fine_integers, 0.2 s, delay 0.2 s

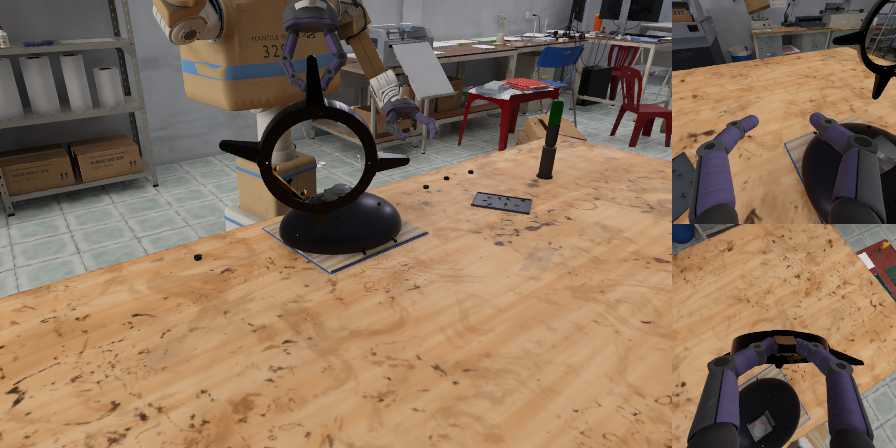R 532 -354 391, 42 -39 -82, -68 -73 0, 15, tips 0 -16 144, 0 16 146. L 482 35 213, 80 -50 -32, -52 -85 3, 60, tips 0 38 146, 0 -38 147. Base. Camera 1138 -950 542, -61 66 -43, 73 68 0
53188,-35356,39149,26039,-10320,8268,1513,0,-1583,14403,0,1590,14578,48186,3521,21262,22363,-6016,15852,5985,0,3846,14609,0,-3799,14685,0,0,0

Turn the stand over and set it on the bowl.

53919,-26967,39430,26123,-10215,8241,21,0,723,13221,0,-2009,12478,47542,-3913,19592,21815,-6911,15409,5982,0,3846,14604,0,-3830,14689,-1,8,-1
